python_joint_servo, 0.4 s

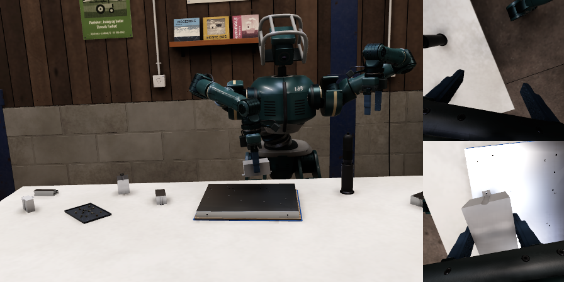R joints 111 24 -120 73 -63 73 -53, 565 -143 861, 3 8 -100, 100 6 4, 60. L joints 147 58 -124 106 -59 98 96, 392 299 1019, 0 0 -100, -82 58 0, 99. Torso joints 256. Base. Camera 2027 -178 1279, -97 -8 -21, -7 100 -5
right.servo_j([1.941, 0.415, -2.090, 1.269, -1.092, 1.274, -0.924])
right.gripper.move(0.060)
left.servo_j([2.558, 1.004, -2.171, 1.846, -1.036, 1.711, 1.679])
left.gripper.move(0.099)
torso.move(0.256)
base.move(0.000, 0.000, 0.000)

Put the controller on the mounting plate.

right.servo_j([1.898, 0.403, -2.139, 1.193, -1.112, 1.301, -0.863])
right.gripper.move(0.048)
left.servo_j([2.558, 1.005, -2.171, 1.846, -1.036, 1.711, 1.679])
